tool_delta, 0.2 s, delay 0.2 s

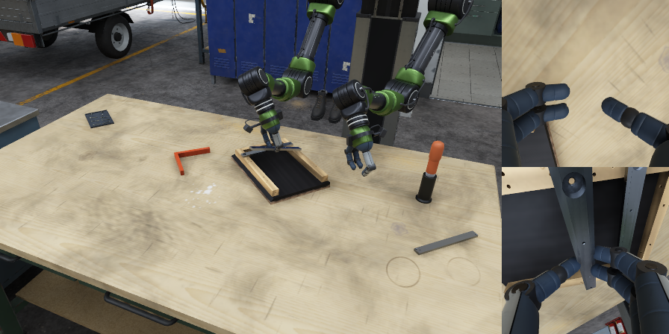R 77 668 1201, 19 95 23, -41 -13 90, 11, tips 0 -14 144, 12 16 145, -12 13 145. L 331 673 1045, 13 99 -5, 24 -8 -97, 32, tips 0 25 129, 12 -24 131, -12 -24 131. Base. Camera 764, 0 53 85, 100 0 0

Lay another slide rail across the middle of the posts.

R506482519491480503489t500517492i500481490m500489495 L500500500500500500499t500500500i500500500m500500500 B500500500
